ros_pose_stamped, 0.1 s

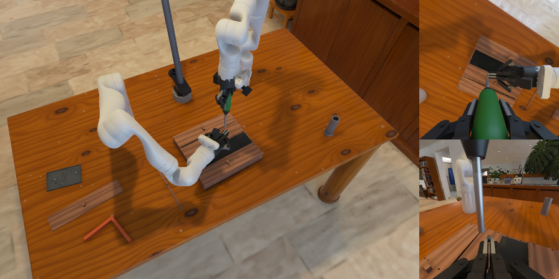R 405 30 888, -49 84 -25, 87 50 -1, 2. L 380 42 1074, 2 -2 -100, 50 -86 3, 38. Camera 1078 -391 1966, -51 27 -82, 45 89 1
right_pose: {position: {x: 0.4047, y: 0.0302, z: 0.8881}, orientation: {x: -0.397, y: -0.683, z: -0.304, w: 0.532}}
right_gripper: {position: 0.0018}
left_pose: {position: {x: 0.3804, y: 0.0422, z: 1.0741}, orientation: {x: 0.966, y: 0.260, z: 0.006, w: 0.013}}
left_gripper: {position: 0.0385}

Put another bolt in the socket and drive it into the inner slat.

right_gripper: {position: 0.0000}
left_pose: {position: {x: 0.3833, y: 0.0436, z: 1.0736}, orientation: {x: 0.966, y: 0.260, z: 0.007, w: 0.013}}
left_gripper: {position: 0.0000}
